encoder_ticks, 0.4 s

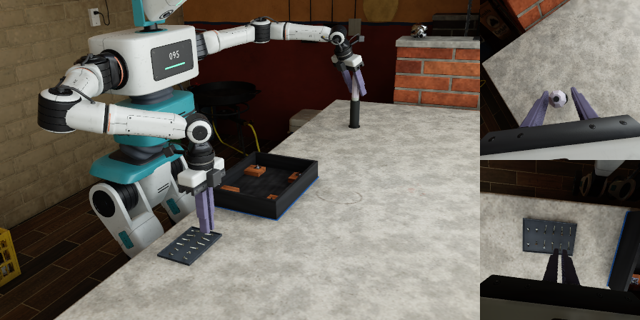R joints 87 61 -102 104 -95 76 -134, 442 -315 46, 0 1 -100, 4 100 1, 9. L joints 103 70 -111 58 -101 68 -130, 514 709 154, 21 37 -90, 86 -52 -1, 56. Torso joints 327. Base. Camera 1050 -1151 637, -48 80 -38, 87 49 -5
3041,2741,884,3228,971,2912,522,9,3219,2845,785,2708,899,2823,571,56,327,0,0,2048

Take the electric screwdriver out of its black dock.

3041,2741,884,3227,971,2912,522,9,3207,2839,785,2696,905,2811,568,56,327,0,0,2048
